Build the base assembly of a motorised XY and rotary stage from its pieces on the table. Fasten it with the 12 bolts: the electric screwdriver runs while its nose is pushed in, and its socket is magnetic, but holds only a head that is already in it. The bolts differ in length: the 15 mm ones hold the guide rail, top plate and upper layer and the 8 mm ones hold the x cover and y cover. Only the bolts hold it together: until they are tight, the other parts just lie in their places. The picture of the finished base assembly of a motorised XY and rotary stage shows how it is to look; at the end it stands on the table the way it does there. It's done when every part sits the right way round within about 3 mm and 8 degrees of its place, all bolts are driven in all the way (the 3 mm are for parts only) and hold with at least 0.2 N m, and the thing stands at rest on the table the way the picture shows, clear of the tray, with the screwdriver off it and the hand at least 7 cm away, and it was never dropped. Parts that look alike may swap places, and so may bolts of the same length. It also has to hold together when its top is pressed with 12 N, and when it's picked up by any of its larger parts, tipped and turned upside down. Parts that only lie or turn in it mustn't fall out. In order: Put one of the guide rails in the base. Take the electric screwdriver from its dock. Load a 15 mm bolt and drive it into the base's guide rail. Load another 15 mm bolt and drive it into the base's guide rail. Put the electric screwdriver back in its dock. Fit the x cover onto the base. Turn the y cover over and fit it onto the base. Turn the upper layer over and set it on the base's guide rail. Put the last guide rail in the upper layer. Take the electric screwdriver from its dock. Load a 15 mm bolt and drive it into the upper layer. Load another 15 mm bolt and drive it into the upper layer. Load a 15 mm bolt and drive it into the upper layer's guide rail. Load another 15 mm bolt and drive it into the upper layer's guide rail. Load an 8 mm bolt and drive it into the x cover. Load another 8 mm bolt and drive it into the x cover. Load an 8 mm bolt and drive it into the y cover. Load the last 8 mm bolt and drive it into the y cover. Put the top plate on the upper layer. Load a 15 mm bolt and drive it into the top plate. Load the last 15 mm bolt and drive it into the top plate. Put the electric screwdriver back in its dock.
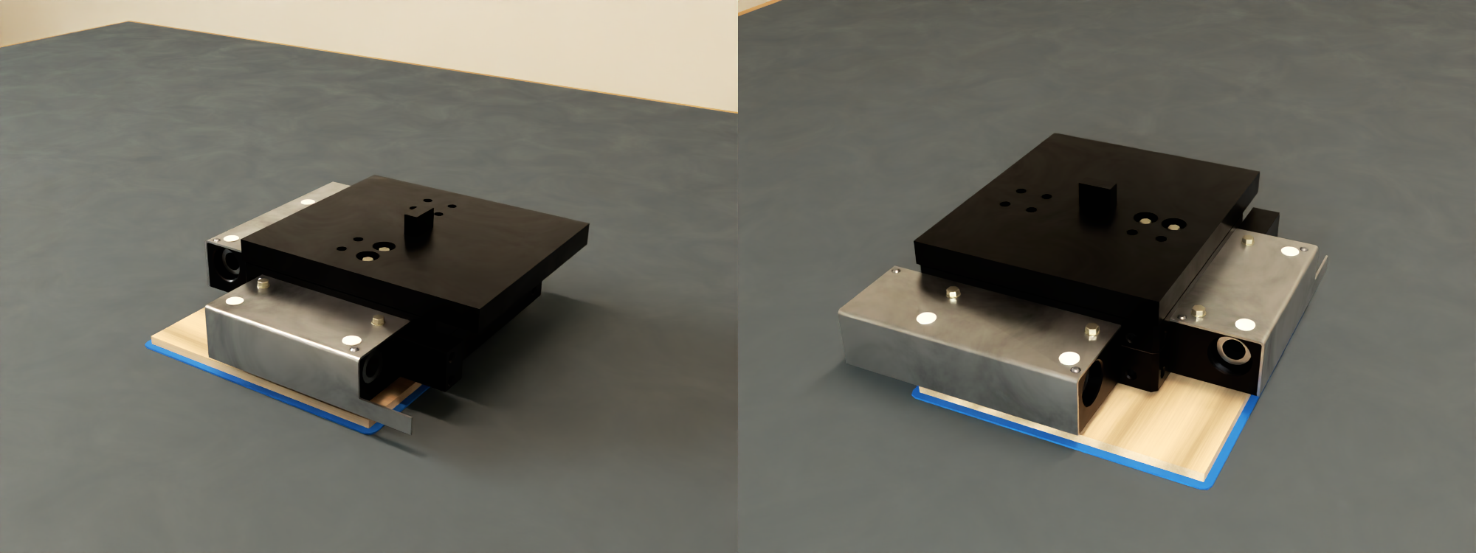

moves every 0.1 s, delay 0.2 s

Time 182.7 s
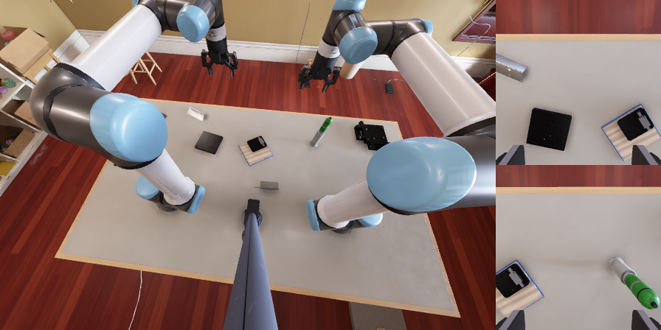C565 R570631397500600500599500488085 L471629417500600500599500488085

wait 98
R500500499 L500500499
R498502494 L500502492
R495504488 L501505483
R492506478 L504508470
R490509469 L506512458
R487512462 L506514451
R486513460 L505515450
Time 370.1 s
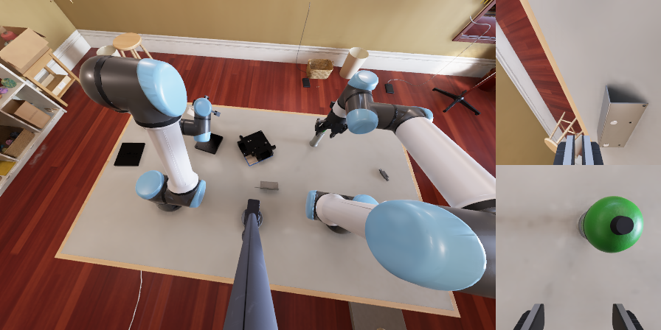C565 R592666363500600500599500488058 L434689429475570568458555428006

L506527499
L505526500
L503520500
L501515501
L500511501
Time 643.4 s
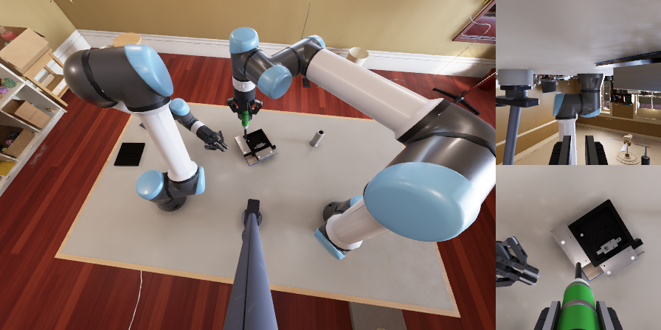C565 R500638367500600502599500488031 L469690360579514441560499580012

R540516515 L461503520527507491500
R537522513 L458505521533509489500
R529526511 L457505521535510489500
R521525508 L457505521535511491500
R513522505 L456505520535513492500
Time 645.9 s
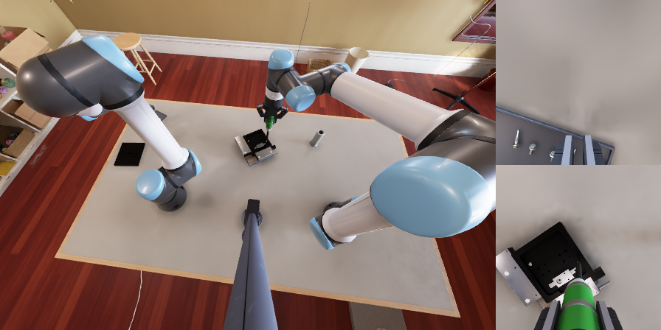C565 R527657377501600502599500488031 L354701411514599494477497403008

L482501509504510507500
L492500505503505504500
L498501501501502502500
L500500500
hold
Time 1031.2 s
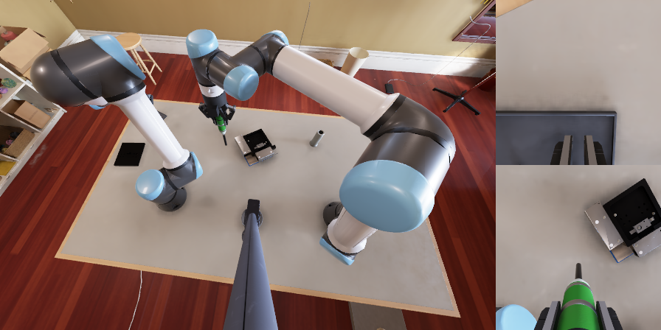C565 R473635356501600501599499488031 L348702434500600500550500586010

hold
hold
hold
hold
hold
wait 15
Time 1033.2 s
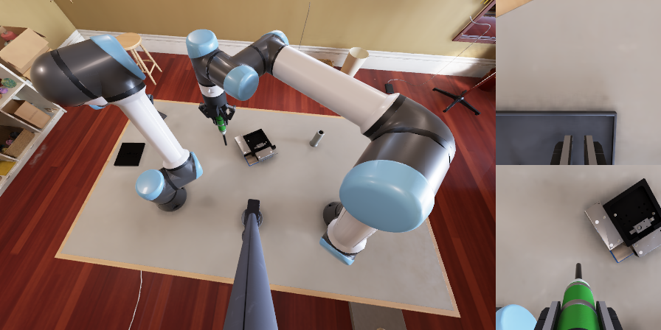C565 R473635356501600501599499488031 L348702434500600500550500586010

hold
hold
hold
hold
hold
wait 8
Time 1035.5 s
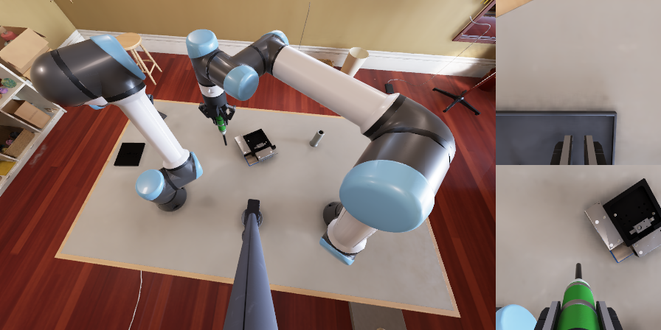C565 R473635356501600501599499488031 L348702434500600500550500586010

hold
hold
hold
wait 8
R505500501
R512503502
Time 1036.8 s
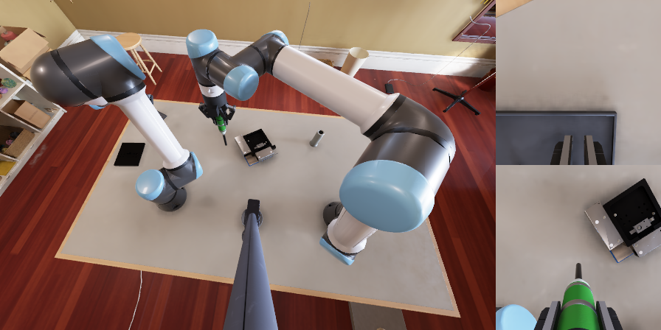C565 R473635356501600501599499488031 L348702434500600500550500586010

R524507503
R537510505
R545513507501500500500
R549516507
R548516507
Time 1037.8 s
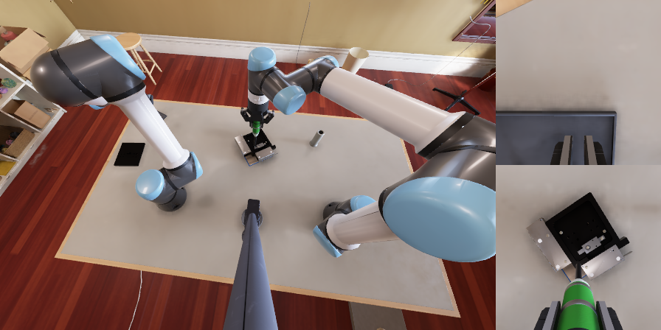C565 R512648363500600502599501488031 L348702434501600500550500586010

R533512505501500499500
R521512503
R509509502
R503505501
hold
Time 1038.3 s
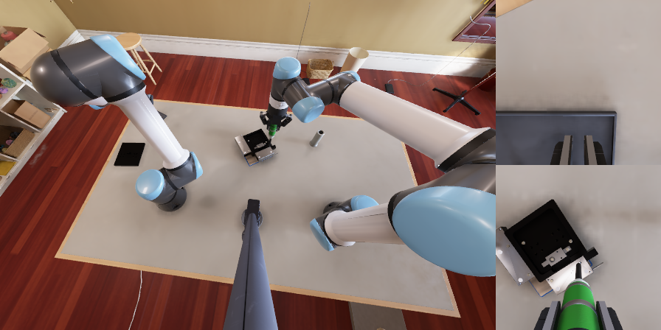C565 R530656365500600503599500488031 L348702434501600500550500586010

R500500500
hold
hold
hold
hold
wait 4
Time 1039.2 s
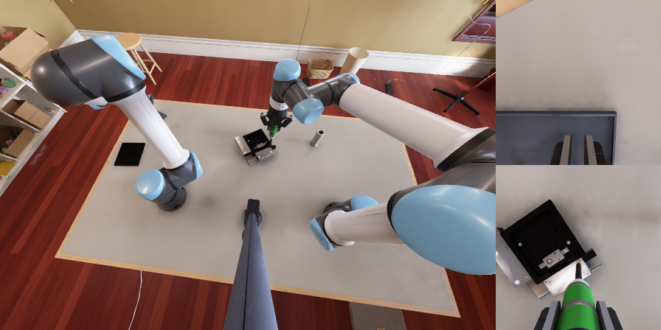C565 R530657366501600503599500488031 L348702434500600500550500586010

hold
hold
hold
hold
hold
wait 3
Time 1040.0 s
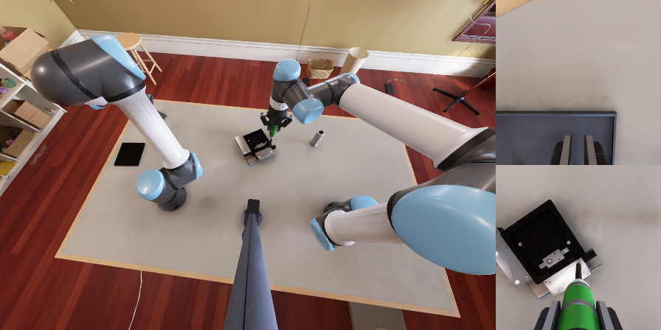C565 R530657366501600503599500488031 L348702434500600500550500586010

hold
hold
hold
hold
hold
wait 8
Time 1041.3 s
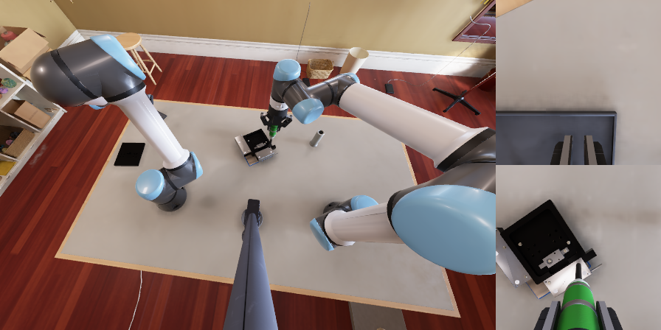C565 R530657366501600503599500488031 L348702434500600500550500586010

hold
hold
hold
hold
hold
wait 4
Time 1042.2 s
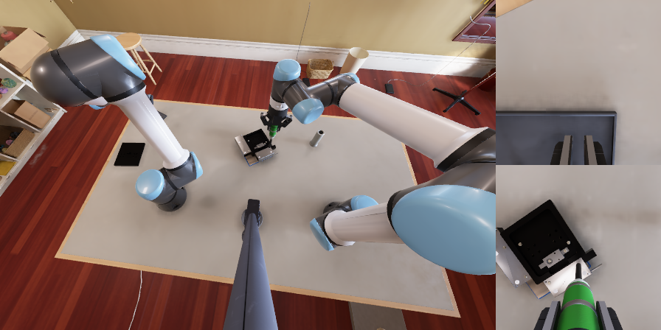C565 R530657366501600503599500488031 L348702434500600500550500586010

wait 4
R500499499
hold
R500499499
hold
hold
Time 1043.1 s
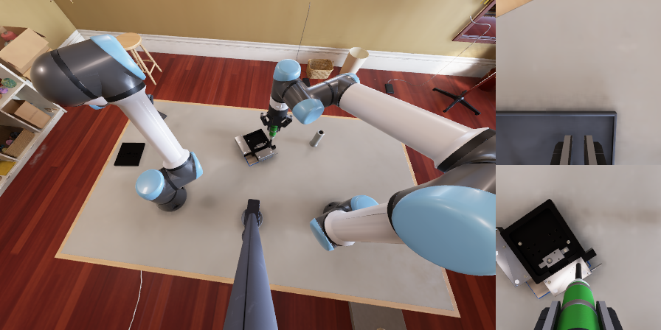C565 R530657365501600503599500488031 L348702434500600500550500586010

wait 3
R500501500
R500504500
R500505500
R500505500
R500505500
R500505500
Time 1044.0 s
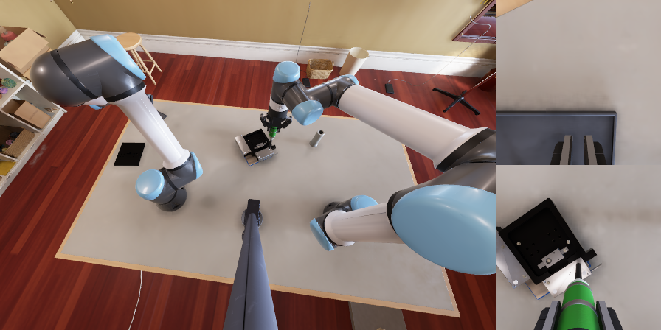C565 R530659365501600503599500488031 L348702434500600500550500586010

R500505500
R500505500
hold
hold
R501504500
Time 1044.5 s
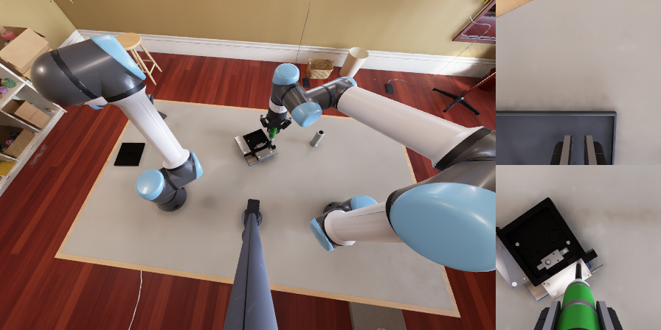C565 R530660365501600503599500488031 L348702434500600500550500586010

hold
R500504500
R500504500
R500505500
hold
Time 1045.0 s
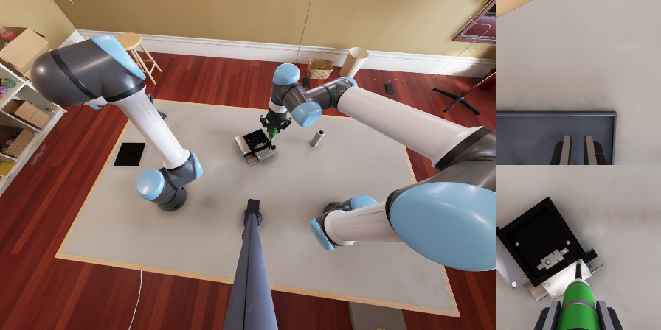C565 R530661365501600503599500488031 L348702434500600500550500586010

hold
hold
hold
hold
hold
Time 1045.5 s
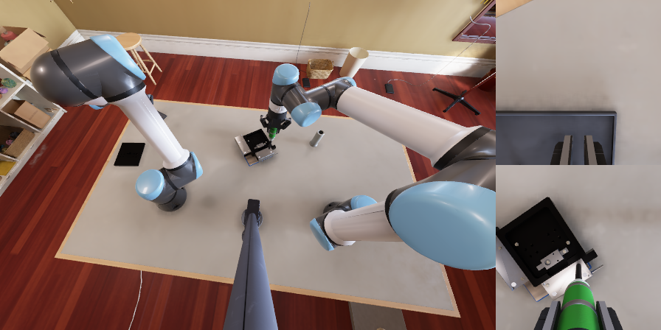C565 R530661365501600503599500488031 L348702434500600500550500586010

hold
hold
R501504499
hold
R500505500
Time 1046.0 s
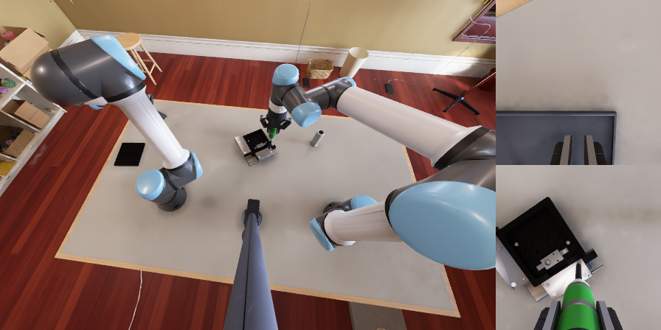C565 R530661365501600503599500488031 L348702434500600500550500586010

hold
hold
hold
R501505500
hold
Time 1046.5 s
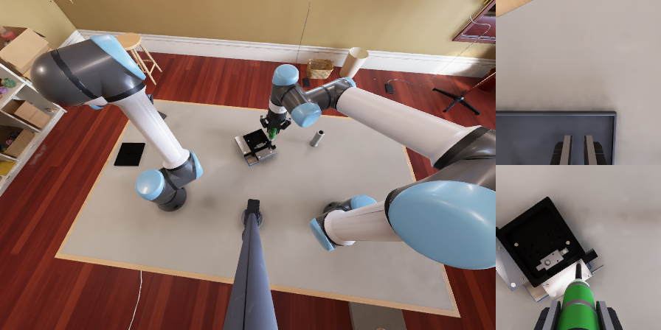C565 R530661365501600503599500488031 L348702434500600500550500586010

hold
R500505499
hold
hold
hold
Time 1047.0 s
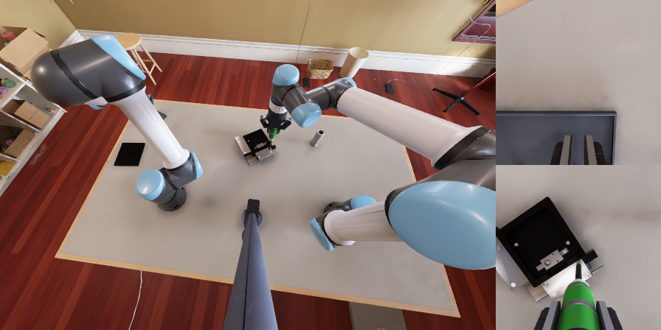C565 R530661365500600503599500488031 L348702434500600500550500586010

hold
hold
hold
hold
hold
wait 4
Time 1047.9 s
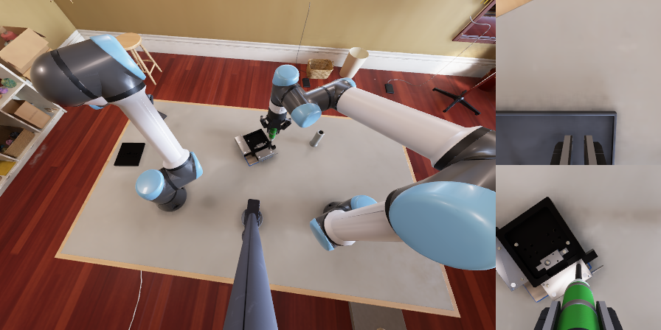C565 R530661365501600503599500488031 L348702434500600500550500586010

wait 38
L500499500
R500502500 L500494500
R501498500 L499487499500500500516
R501492499 L498480495500499500500
R501485499 L498477487500497500500
R501476499 L495480476500495500500
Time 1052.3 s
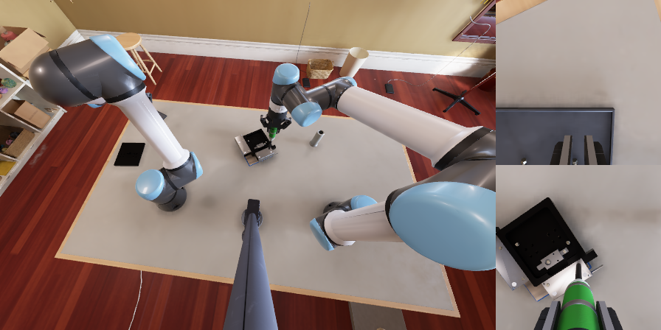C565 R530660365500600503599500488031 L348698433500600500550500587021

R504471500 L492486467500493500500
R515474499 L491492460500491500500
R528481499 L490494456500491500500
R540488499 L490494454499491500500
R547492499 L490494455499491500500
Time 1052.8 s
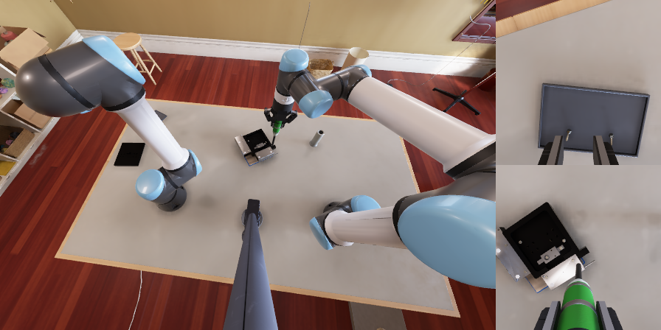C565 R535648365500600504599500488031 L344690417500600501539499592026

R550493498 L489493455499491500500
R551494497 L488493454499491500500
R550494497 L489492454499490501500
R551494497 L490493454499490501500
R551493497 L490493455499491500500
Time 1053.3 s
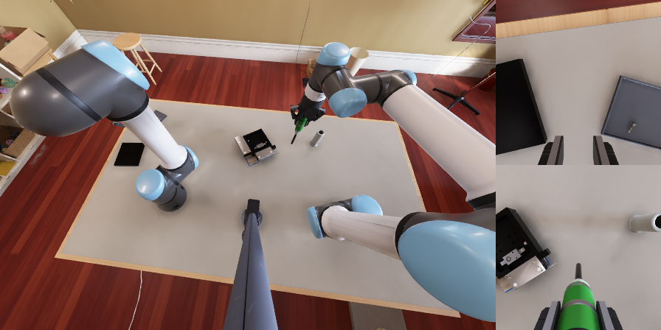C565 R561645364500600503599501488031 L338686392500600501523499597026

R552494497 L490494455499491500500
R550495498 L491495458499491500500
R547497499 L491495462499492500500
R536497499 L493496471498494500500
R524497499 L495498482498497500500
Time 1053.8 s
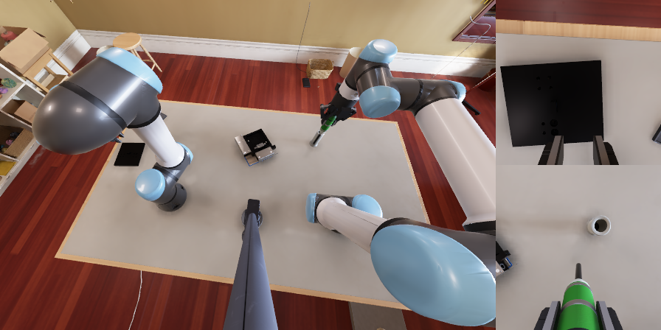C565 R588642362500600504599501488031 L333683368500600502505498600026

R512498500 L497500491499498500500
hold
hold
R500499500
hold
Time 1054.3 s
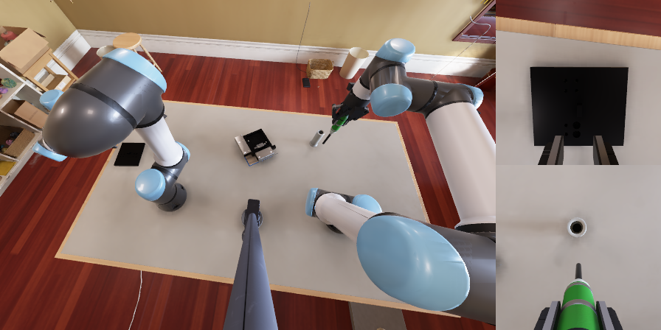C565 R597641362501600503599500488031 L331682361500600501500499600026

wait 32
L500502500
L500507499
L501515499
L500523500
L500529501
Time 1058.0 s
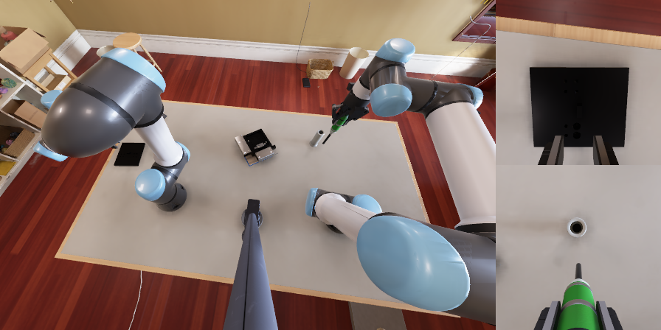C565 R597641362501600503599500488031 L331684361500600500500500600026

L500531501
L501528500
L501523500500501501500
L500518500
L501515500
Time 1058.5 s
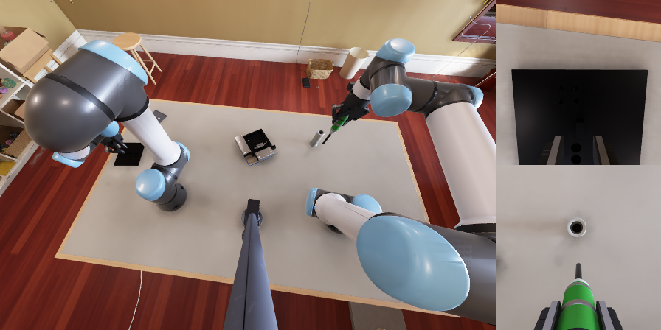C565 R597641362501600503599500488031 L331698361500600500500500600026

L501511500
L501507500
L500504501
hold
hold
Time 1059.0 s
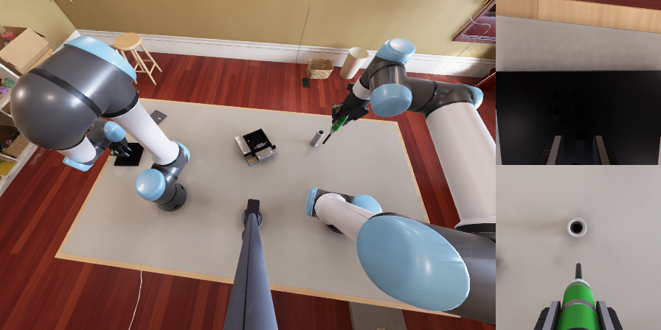C565 R597641362501600503599500488031 L332705361499600500501500600026

hold
hold
L500500500500500500474
hold
hold
hold
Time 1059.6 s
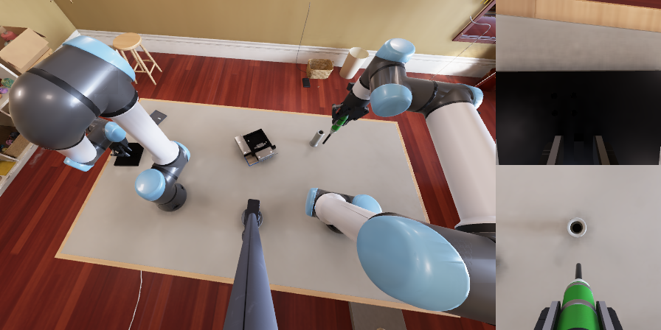C565 R597641362501600503599500488031 L332706361499600500501500600021

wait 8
L500498500
L500495500
L500489500
L499481500
L499470500
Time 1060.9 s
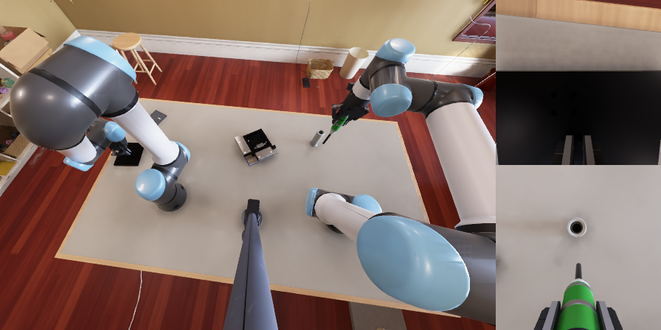C565 R597641362501600503599500488031 L332705361499600500501500600007

L499463500
L499460501
L499462502
L500471502
L500481501
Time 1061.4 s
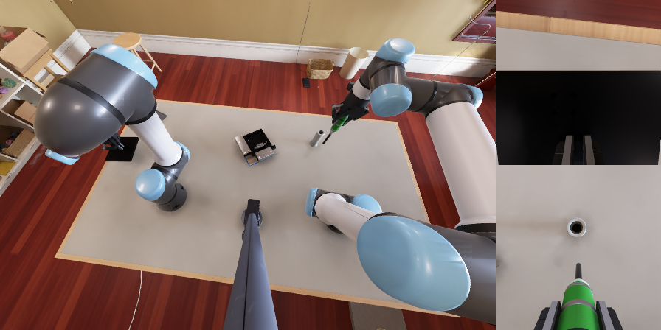C565 R597641362501600503599500488031 L331689361499600500501500600007

L500491500
hold
hold
hold
hold
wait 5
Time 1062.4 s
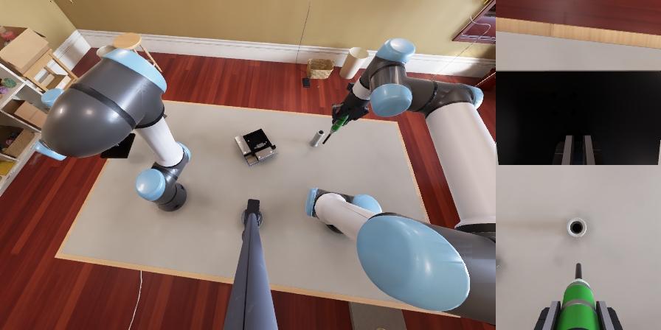C565 R597641362501600503599500488031 L331682362499600500501500600007

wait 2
L501498500
L507498501500501500500
L515497502500502500500
L529496503500505500500
L542496504500507499500
L549496505500508500500
L552497506500509499500
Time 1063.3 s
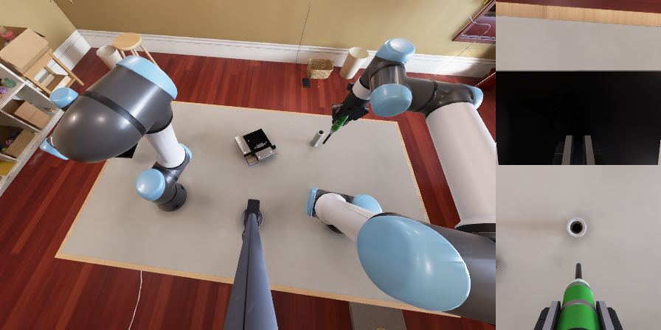C565 R597641362501600503599500488031 L341682363499600500507500600007

L552496506500509499500
L552494505500509499500
L552494504501509499500
L553495504501509499500
L551496505500509499500
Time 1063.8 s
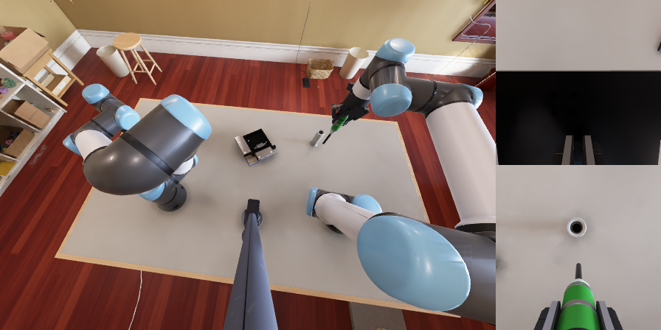C565 R597641362501600503599500488031 L369680366499600500523500597007

L551496505500509499500
L552496504500509499500
L550496504500509499500
L551496506500509499500
L551497507500509499500
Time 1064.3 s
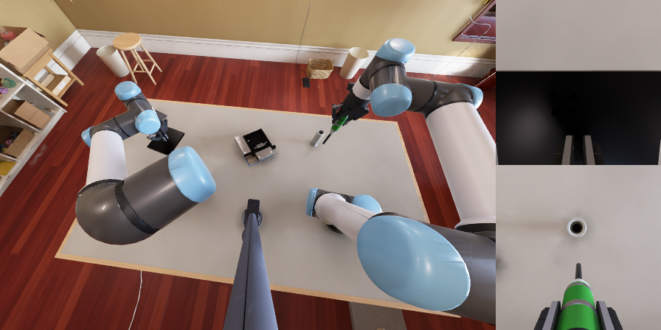C565 R597641362501600503599500488031 L397679368499600500539500592007

L552497507500509499500
L553497507501509499500
L552495506501509498500
L551494504500509498500
L551494505500509499500
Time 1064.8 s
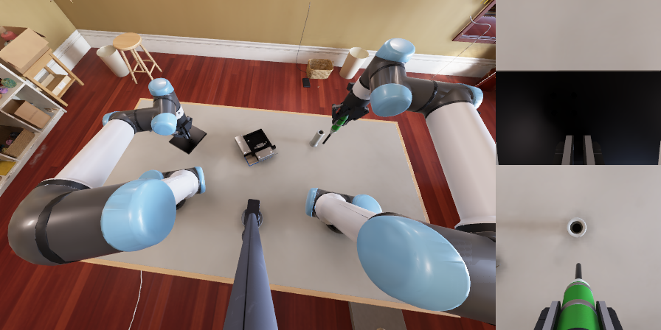C565 R597641362501600503599500488031 L425678371498600500554500584007

L550496506500509499500
L552496506500509499500
L552496505500509498500
L553495505500509498500
L553495505500509499500
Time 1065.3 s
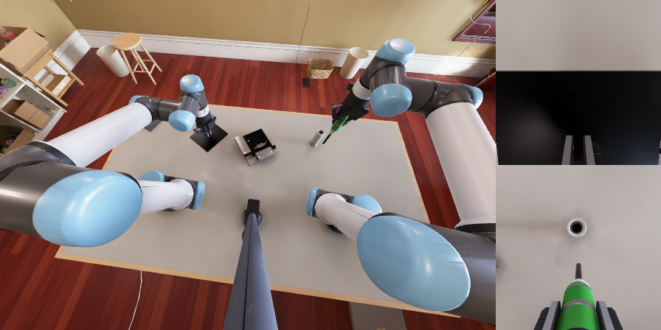C565 R597641362501600503599499488031 L453677373499600500567501574007

L553495505500509499500
R500499500 L553496505500509498500
L552497506500509498500
L553498506500509499500
L552498506500508499500
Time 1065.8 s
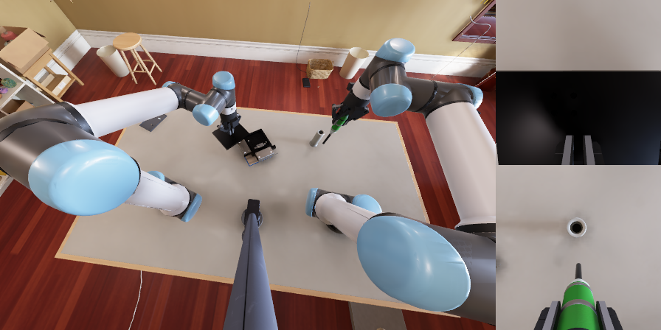C565 R597641362501600503599499488031 L482675375499600500579500561007

L553497506500509499500
L549498507500509499500
L546502507501507499500
L533512505500505498500
L519520503500503499500
